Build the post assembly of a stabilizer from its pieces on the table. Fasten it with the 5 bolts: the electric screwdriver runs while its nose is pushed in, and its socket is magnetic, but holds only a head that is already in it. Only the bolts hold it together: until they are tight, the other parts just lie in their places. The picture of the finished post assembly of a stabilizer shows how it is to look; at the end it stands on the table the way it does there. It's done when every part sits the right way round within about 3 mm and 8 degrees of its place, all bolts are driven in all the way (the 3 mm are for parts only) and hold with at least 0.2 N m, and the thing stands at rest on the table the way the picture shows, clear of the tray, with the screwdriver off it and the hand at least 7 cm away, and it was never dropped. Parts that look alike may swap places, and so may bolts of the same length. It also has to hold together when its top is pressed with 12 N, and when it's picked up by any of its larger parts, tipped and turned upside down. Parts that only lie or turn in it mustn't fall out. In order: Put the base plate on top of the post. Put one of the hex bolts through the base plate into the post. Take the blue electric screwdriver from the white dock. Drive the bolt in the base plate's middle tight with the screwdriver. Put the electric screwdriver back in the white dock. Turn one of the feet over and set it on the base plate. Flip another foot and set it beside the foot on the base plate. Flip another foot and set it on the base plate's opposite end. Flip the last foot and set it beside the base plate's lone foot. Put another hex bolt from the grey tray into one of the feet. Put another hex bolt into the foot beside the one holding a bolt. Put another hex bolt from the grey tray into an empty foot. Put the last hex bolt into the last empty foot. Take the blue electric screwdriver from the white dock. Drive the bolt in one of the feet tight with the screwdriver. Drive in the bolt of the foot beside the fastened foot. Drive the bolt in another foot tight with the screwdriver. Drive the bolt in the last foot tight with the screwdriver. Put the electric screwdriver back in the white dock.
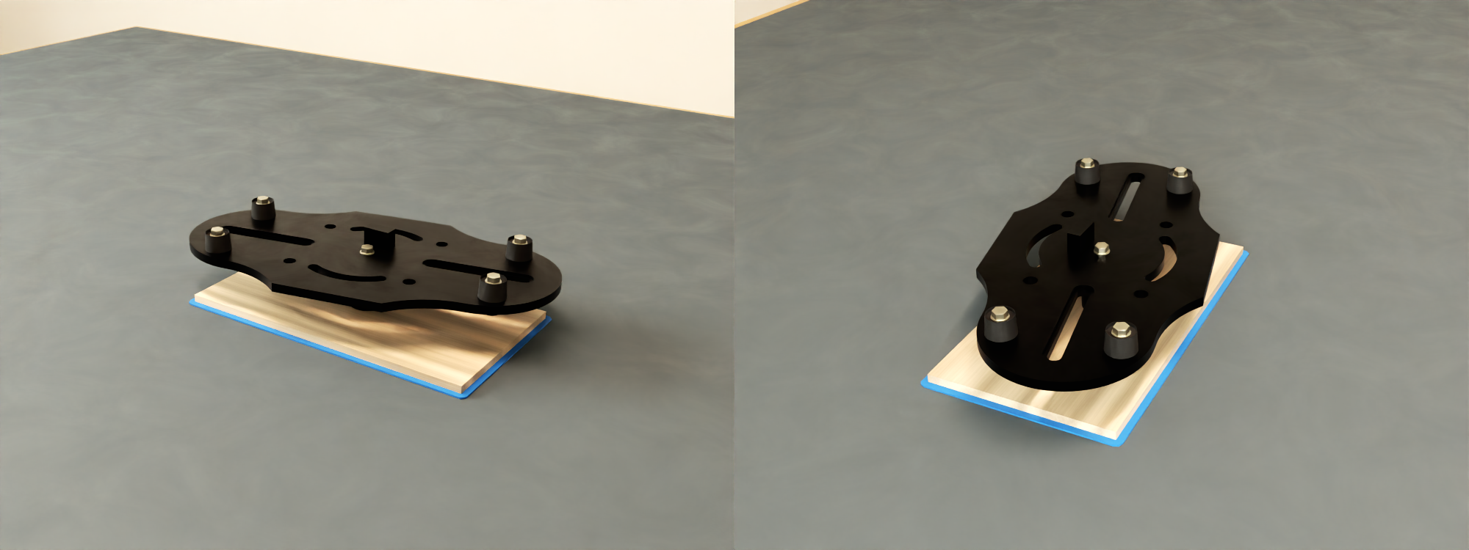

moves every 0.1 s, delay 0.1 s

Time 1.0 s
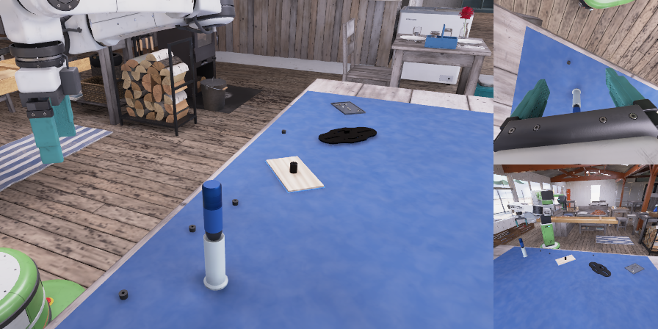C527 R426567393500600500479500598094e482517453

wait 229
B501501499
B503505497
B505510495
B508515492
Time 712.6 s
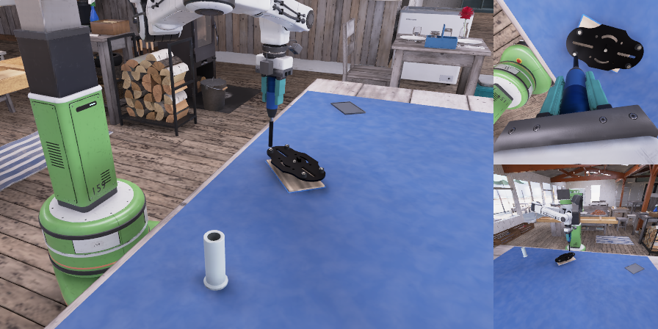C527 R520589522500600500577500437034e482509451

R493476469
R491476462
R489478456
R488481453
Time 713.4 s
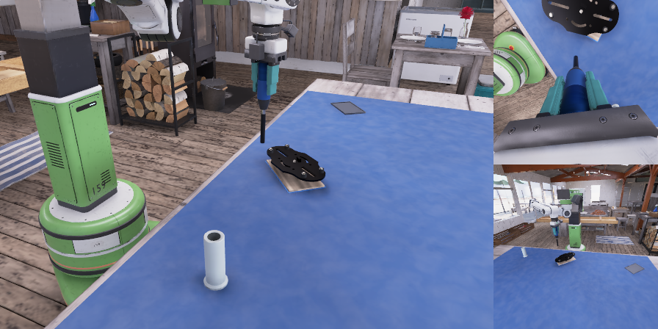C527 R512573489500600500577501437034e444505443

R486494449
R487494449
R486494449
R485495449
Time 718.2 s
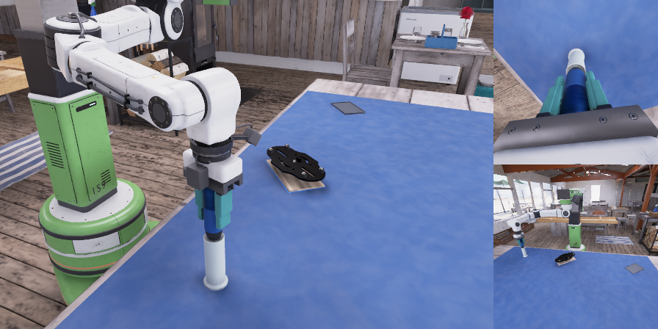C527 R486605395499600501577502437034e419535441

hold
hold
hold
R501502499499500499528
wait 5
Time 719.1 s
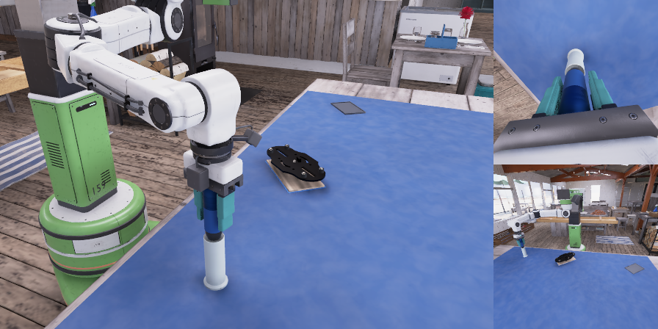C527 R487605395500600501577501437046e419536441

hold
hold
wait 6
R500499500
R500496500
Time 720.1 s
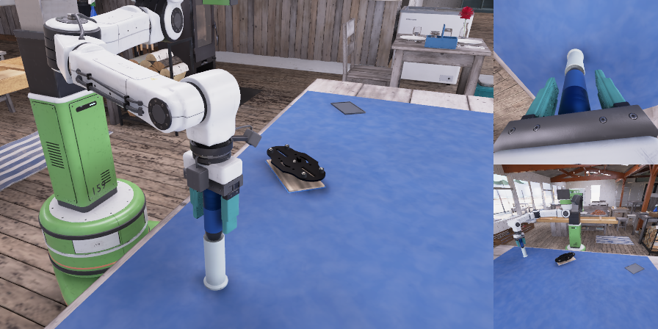C527 R487605395500600501577500437062e419536441

R500492500
R500484500
R500476501
R500470501
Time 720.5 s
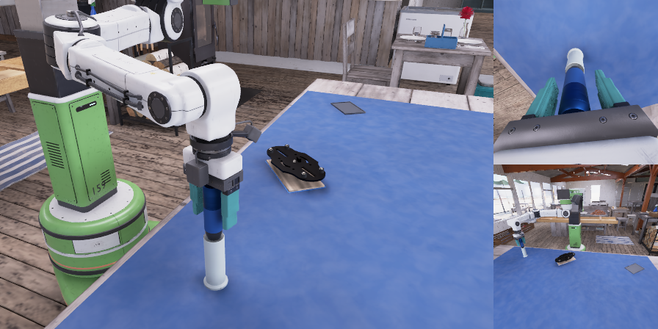C527 R487602395500600501577501437062e419534441

R500467500
R500464499
R501463500
R501466500
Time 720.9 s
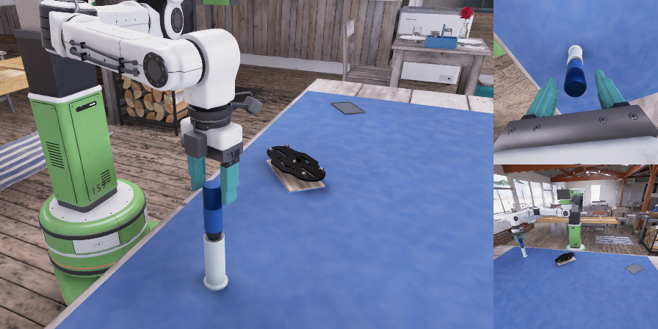C527 R487588395500600500577500437062e418527441

R501470501
R500478500
R500485500
R499493500
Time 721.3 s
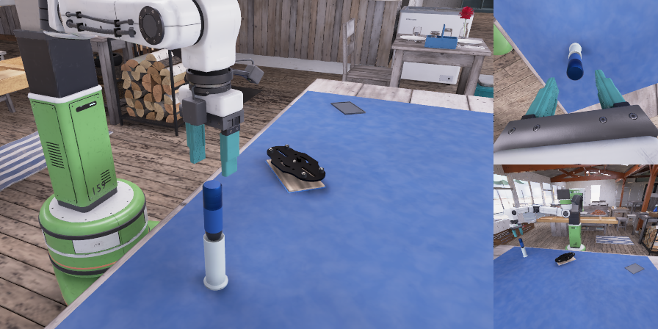C527 R487576395500600500577500437062e419520442

hold
hold
hold
hold
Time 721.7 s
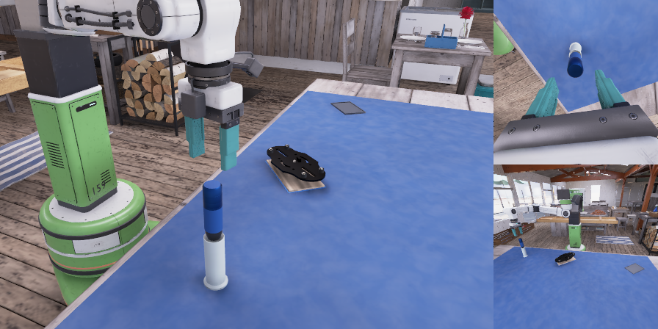C527 R487574395500600501577500437062e419519442

hold
hold
hold
hold
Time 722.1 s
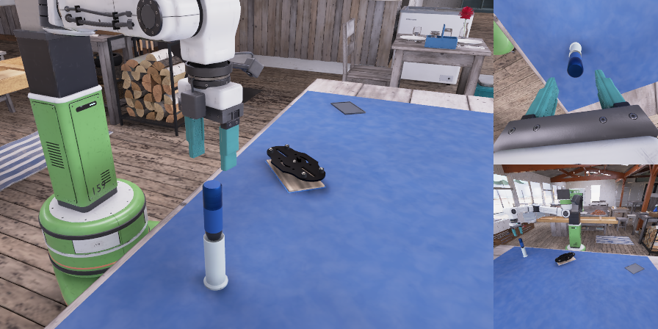C527 R487574395500600501577500437062e419519442

hold
hold
hold
hold
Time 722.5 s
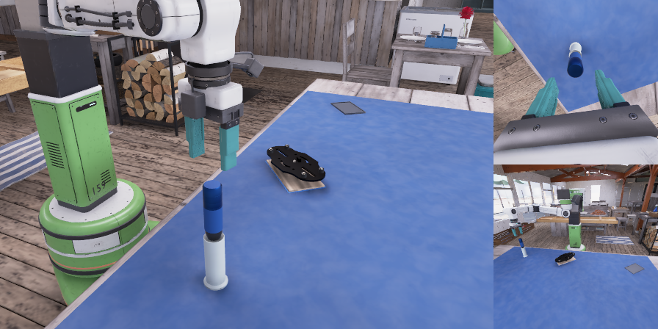C527 R487574395500600501577500437062e419519442

done
